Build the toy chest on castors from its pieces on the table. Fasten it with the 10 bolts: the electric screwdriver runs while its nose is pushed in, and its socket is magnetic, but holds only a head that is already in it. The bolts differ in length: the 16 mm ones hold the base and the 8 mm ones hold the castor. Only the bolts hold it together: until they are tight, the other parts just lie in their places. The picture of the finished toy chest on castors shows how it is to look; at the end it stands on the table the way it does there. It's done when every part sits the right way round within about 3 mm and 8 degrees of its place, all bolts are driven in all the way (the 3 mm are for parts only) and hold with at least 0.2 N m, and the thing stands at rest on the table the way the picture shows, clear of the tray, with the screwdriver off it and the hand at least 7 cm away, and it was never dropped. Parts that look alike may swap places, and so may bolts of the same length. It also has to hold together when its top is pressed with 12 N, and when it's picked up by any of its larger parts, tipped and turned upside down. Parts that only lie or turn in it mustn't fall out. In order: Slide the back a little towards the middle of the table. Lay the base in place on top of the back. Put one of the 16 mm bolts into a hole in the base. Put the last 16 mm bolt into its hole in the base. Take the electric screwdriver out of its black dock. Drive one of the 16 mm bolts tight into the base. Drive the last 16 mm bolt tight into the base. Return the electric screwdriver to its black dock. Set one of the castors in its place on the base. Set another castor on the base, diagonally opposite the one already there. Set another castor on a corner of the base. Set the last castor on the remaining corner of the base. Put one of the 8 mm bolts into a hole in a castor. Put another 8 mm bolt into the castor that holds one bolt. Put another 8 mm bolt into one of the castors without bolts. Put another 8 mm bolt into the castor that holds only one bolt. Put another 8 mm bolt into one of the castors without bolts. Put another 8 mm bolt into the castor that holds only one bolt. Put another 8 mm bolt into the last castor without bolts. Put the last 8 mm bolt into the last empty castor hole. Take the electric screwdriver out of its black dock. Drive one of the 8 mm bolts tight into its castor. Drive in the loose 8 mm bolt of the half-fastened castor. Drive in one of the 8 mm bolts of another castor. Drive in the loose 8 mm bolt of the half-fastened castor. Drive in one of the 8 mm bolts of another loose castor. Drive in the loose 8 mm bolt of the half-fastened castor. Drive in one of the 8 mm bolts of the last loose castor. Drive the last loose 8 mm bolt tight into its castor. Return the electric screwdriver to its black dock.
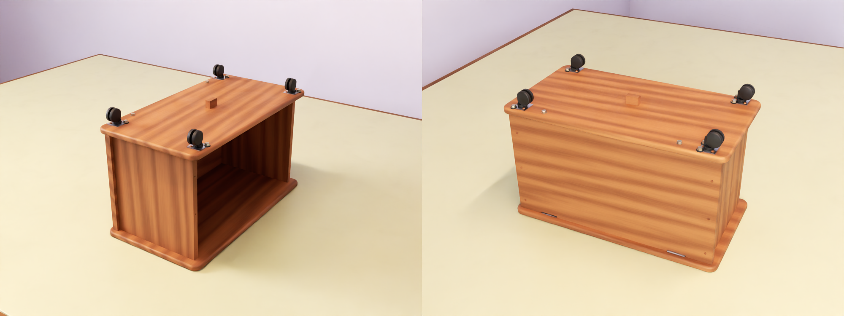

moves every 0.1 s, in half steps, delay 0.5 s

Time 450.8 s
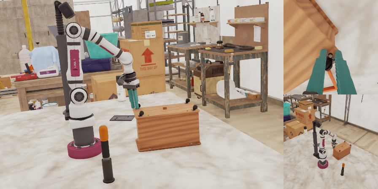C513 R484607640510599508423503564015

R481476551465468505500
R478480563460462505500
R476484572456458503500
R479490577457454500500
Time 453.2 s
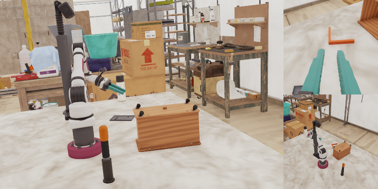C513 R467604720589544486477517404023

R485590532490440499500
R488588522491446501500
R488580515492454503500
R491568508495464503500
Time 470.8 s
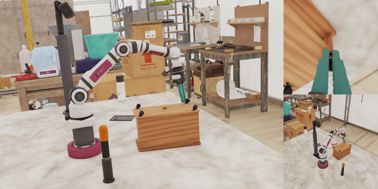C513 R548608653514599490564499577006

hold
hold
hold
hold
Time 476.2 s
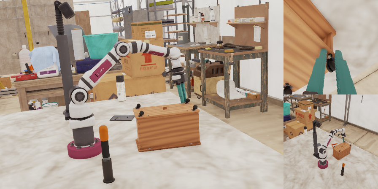C513 R548609653514598490564499577015

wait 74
R500496500
R500492500
R500486500
R498480501
R496472505
R492468510
R485474520
R474484530500500500504
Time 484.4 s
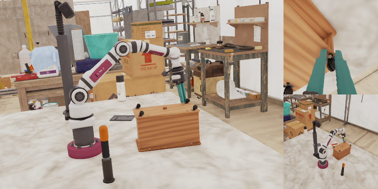C513 R548608653514599490564499577015

R461500546
R453514558
R443528572
R437536579501498502500
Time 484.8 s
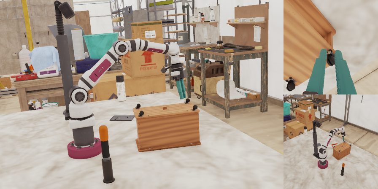C513 R547603654514598490564499577015

R433538579501494502500
R433536579502488503500
R433538579501476504500
R435542580501466504504
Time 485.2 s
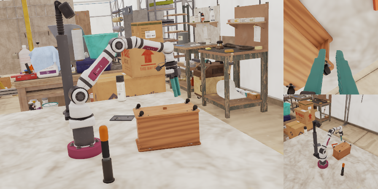C513 R540602663514598490564499577019

R437544581500456507500
R434542581500448507500
R433540579500442507500
R432538577500440507500
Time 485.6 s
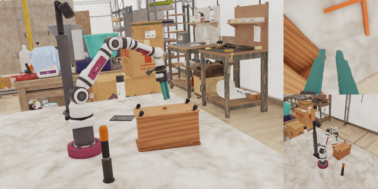C513 R526610679514598490560499580019

R434536581500438507500
R433538584500438507503
R432540582500438507500
R431542580500440507500
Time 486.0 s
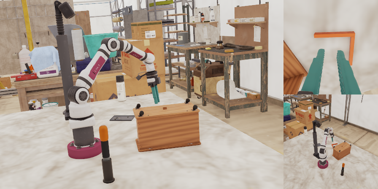C513 R513618696513599493534502594023

R429542581500440507500
R432542582500438507496
R435540582502438506500
R437540581502440506500
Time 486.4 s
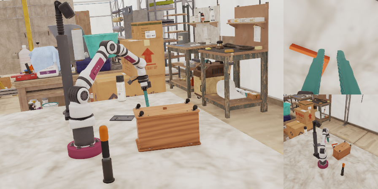C513 R498626713511599497492504600023

R441540573502446506500
R447538565502450506500
R458532552501460504500
R467526541502470503500
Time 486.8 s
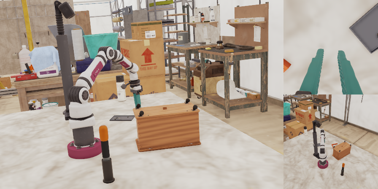C513 R485634727508600498456505590026

R480520528502482503500
R493514514503490501500
hold
R499502503
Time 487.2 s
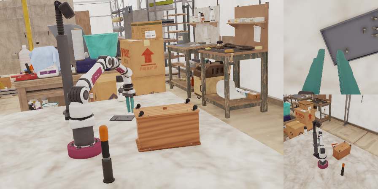C513 R471643744503600500421503562022

hold
hold
hold
hold
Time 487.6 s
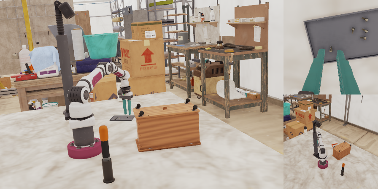C513 R466647750502600500413502549022

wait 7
R500500500500500500503
R500502500
R500504500500500500494
R500506500
R500508500500498500487
R500510500
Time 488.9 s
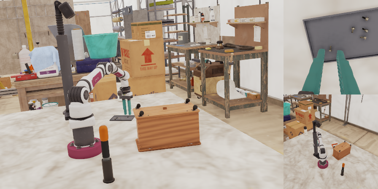C513 R466648750502600501413502549022

R500512500
R500512500
R500510500500498500500
R499508498
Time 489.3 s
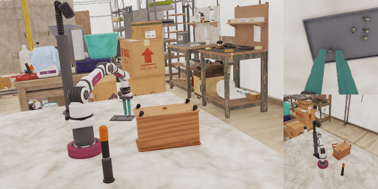C513 R466649750502600501413502549012

R499508498500500500503
R502506499
hold
hold
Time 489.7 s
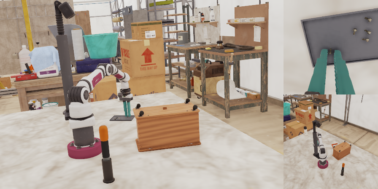C513 R466651750502600501412501548012

R500502500500500500485
hold
hold
hold
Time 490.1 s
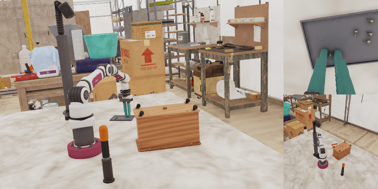C513 R466652750502600501412501548015

hold
hold
hold
hold
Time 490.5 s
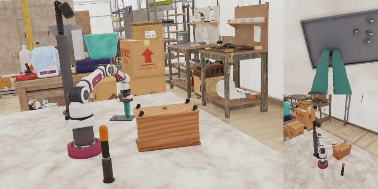C513 R466652750502600501412501548006

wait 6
R501500502
R501496502
R503488498500498500500
R506480491500494500500
R511474481500484500500
R518468469500474500500
R525466454498462501500
R532470440497452499500
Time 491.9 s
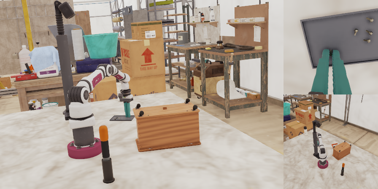C513 R466652750502600501412501548006

R541474429497442499500
R546478421497436499500
R549486419497434499500
R551494418497434499500
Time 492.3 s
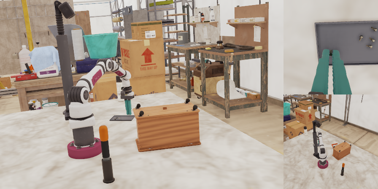C513 R469646745502600502406501535006

R552502417497434499500
R552508417497432499500
R550514420497434499500
R548518424499436498500
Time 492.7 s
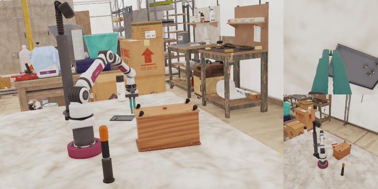C513 R477641731501600502400501494006

R545524431499442498500
R539530443499450498500
R529532457497464499500
R519530471500476500500
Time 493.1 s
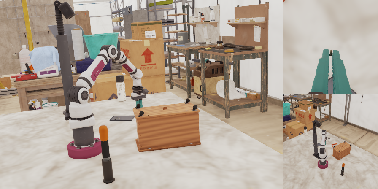C513 R488642714500600501414501448006

R510526483500486500500
R506522494
R502516499
R503508501
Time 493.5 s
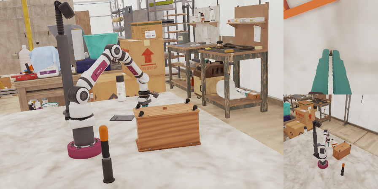C513 R495646701500600501438501422006

R500504500500500500514
R500502500500500500507
hold
hold
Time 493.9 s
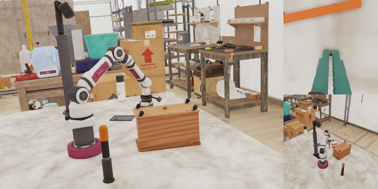C513 R498652697499600501448500415006

hold
hold
hold
hold
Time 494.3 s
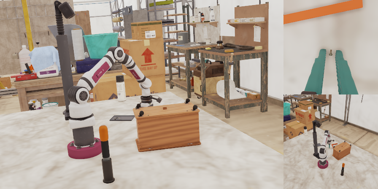C513 R498653697499600501448500415013

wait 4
R500498500500500500505
R500496500
R500492500499500498500
R500488500496500493500
R502482499491500487500
R502476499488500479500
R503474498483500471503
R502474499476500461500
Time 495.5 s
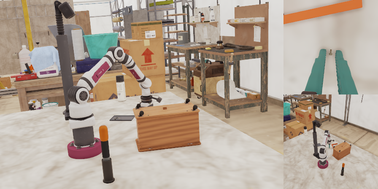C513 R498652697500600501447500415018

R501476497471500454500
R500480500470500448500
R501486502468500445500
R501496502465500441500
